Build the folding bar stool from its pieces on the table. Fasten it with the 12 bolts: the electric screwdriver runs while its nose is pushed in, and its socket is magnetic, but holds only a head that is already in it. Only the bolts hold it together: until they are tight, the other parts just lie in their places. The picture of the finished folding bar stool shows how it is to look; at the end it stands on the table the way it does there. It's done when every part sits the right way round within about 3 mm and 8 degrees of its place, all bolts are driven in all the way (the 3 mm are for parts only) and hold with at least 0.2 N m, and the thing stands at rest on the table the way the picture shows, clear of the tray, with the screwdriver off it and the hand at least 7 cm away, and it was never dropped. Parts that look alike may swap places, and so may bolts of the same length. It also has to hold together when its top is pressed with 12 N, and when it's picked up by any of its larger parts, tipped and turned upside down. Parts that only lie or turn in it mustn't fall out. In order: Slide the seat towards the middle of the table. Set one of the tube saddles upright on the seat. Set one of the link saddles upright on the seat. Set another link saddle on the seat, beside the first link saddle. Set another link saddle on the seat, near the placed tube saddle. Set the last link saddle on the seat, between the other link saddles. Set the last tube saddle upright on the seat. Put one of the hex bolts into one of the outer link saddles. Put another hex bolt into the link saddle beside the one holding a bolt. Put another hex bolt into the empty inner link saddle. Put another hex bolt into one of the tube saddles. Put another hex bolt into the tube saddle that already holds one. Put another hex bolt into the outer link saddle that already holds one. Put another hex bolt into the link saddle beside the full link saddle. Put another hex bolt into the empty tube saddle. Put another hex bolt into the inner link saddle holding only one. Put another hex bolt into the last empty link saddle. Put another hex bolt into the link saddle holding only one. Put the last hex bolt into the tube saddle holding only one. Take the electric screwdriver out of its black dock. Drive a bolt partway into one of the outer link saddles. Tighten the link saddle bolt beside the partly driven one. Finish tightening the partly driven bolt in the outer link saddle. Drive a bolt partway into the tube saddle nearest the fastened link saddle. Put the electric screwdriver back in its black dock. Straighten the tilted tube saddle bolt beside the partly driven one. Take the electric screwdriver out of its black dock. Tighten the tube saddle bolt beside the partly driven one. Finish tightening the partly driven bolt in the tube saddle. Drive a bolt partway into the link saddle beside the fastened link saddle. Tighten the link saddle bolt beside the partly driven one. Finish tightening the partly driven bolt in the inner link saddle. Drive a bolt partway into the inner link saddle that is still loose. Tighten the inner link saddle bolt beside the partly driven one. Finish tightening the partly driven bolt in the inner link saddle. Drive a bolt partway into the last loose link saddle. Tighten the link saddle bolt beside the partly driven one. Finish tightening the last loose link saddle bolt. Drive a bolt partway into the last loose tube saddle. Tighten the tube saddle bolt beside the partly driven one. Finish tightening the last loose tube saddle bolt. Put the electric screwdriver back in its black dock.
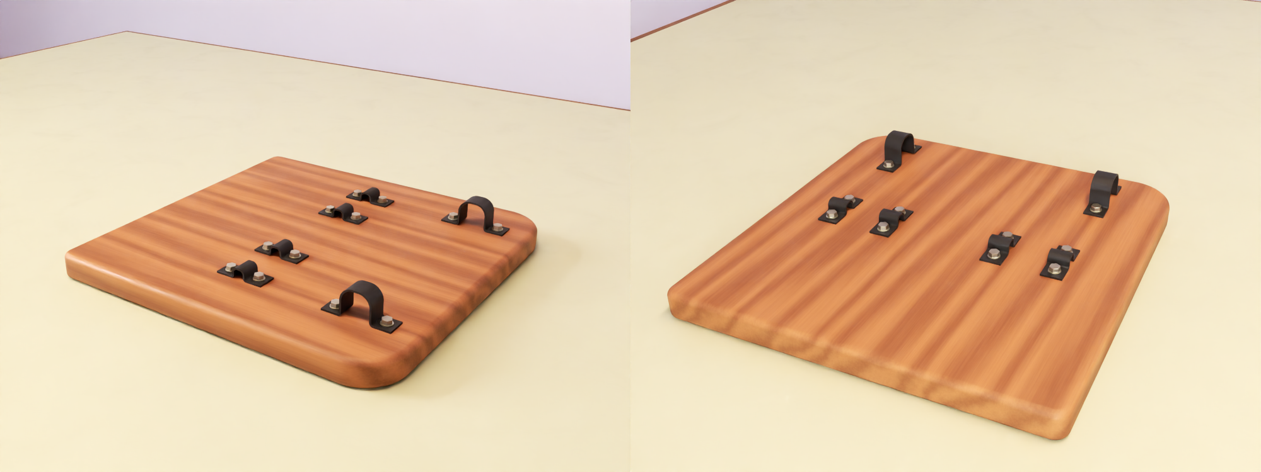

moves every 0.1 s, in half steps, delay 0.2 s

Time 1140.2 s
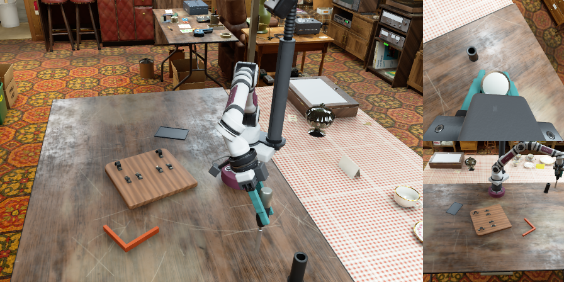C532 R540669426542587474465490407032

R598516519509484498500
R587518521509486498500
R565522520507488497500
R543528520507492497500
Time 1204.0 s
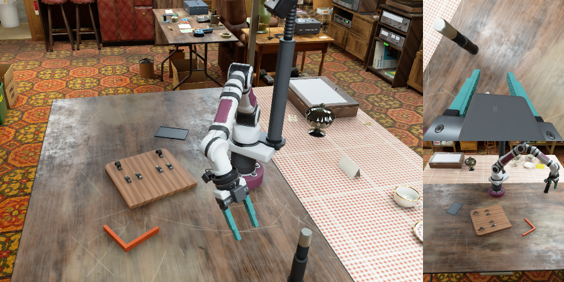C532 R529688432538590477425516435052

R603480496485462501500
R602480500486462499500
R595480505486466499500
R584484508488470499500
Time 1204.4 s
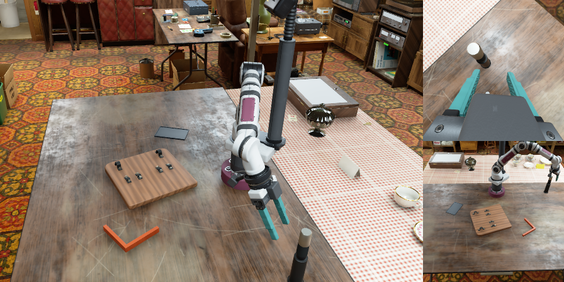C532 R550684431542588480446507416052

R562500507492478498500
R538516506494488499500
R516516503497494497500
R506506501
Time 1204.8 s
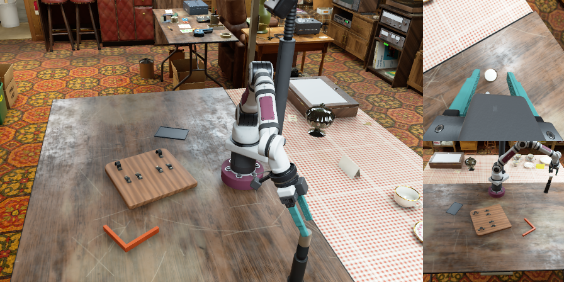C532 R566682432546587482463500407052

hold
hold
hold
hold
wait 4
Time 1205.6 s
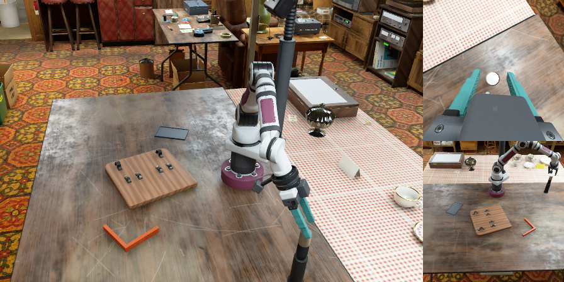C532 R567684432547586482465500406052

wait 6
R502510500
R506524501
R508540500
R508552500
R506560499
R502562498
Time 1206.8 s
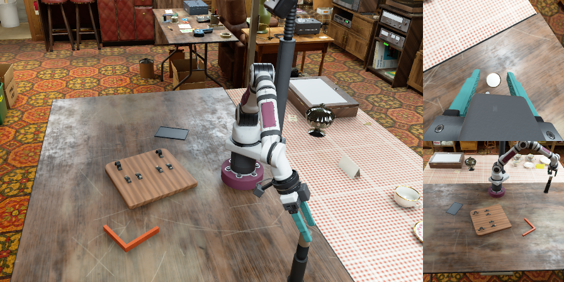C532 R568688432547586482465500406052

R500556498
R500548498
R498538498
R498528500
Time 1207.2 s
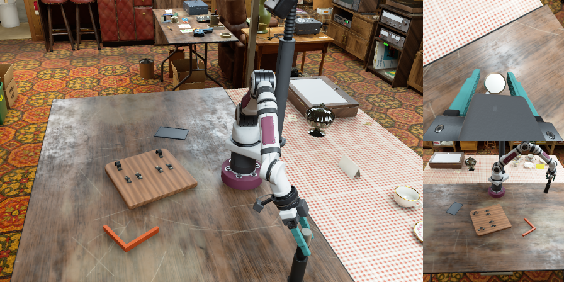C532 R569701432548586482465500406052

R498514500
R500506500
hold
hold
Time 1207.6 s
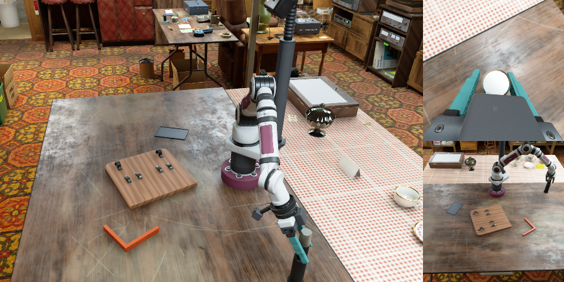C532 R569707432548586482465500406052

hold
R500500500500500500460
R500500500500500500460
R500500500500500500460
R500500500500500500466
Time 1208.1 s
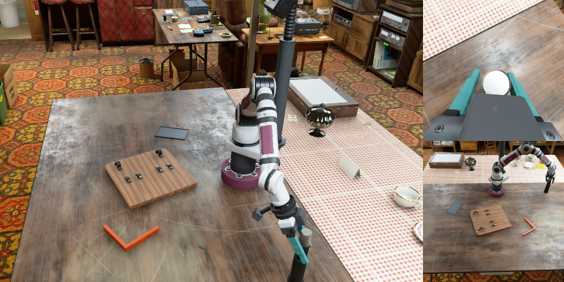C532 R569707432547586482465500406048

hold
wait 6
R500492500
R500478500
R500460500
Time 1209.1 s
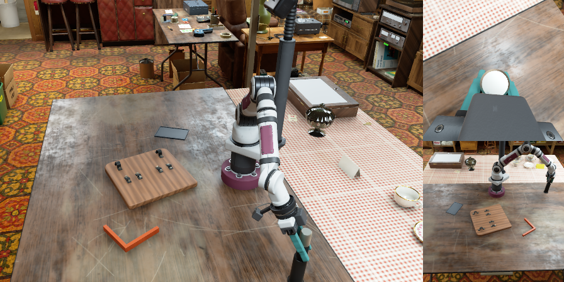C532 R569707432547586482465499406032

R500446498
R500434498
R500428500
R500426500
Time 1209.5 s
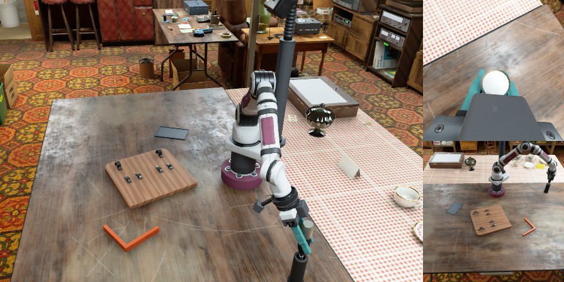C532 R569698432547586482465500406032

R502426500
R502430500
R500438500500500500500
R498456500
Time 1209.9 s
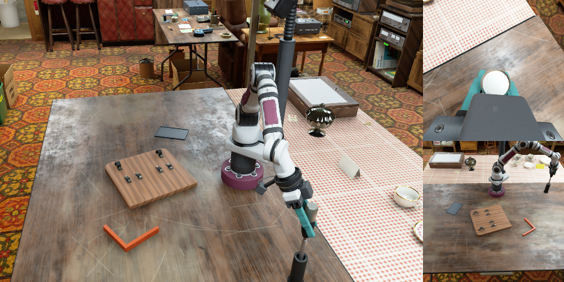C532 R569683432547586482464499407032

R500480500
hold
hold
hold
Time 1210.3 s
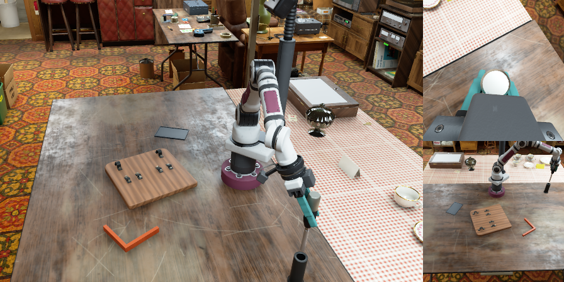C532 R569676432547586482464499407032

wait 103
R498498500
R478500497500504500500
R455502492500510500500
R428504490500514500500
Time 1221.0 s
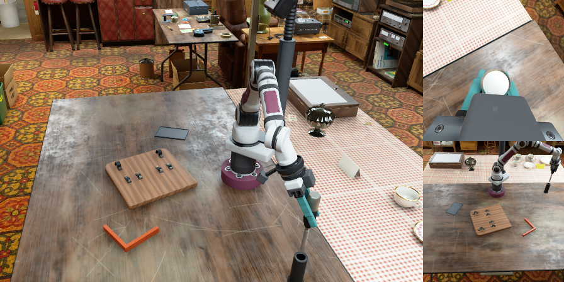C532 R569676432547586481464499407032

R410508492502518502500
R396508498502520502500
R391506501500520502500
R388506506500520502500
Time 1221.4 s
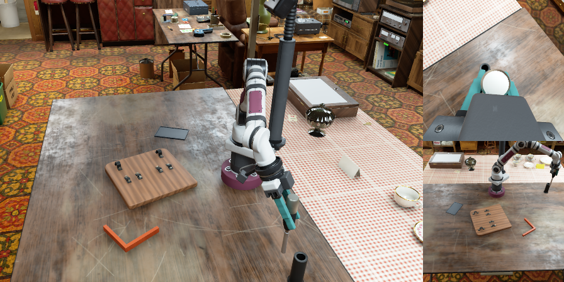C532 R553677430545586477454500411032

R389508512502522502500
R390508517502522502500
R391506519500522502500
R392506524500522500500
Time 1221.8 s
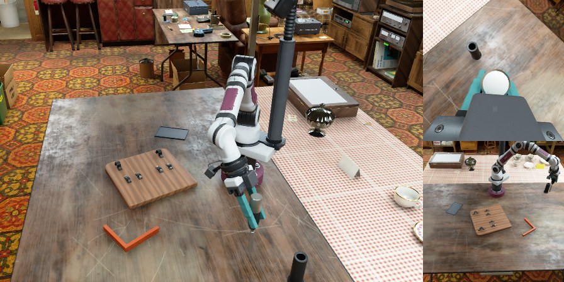C532 R530679432541586470441500419032

R394506528502522500500
R397508533502522502500
R399508539502522502500
R402506546502522502500
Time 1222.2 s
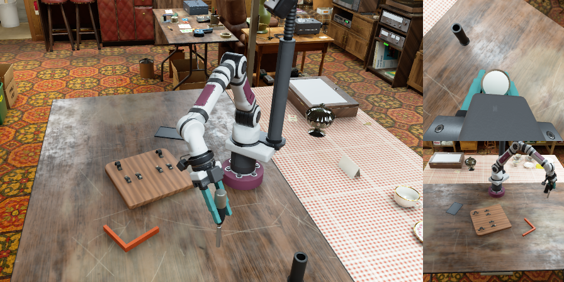C532 R507680437536586464429500429032

R403506550502522502500
R404506555502522502500
R405508559502524500500
R408508564500524500500
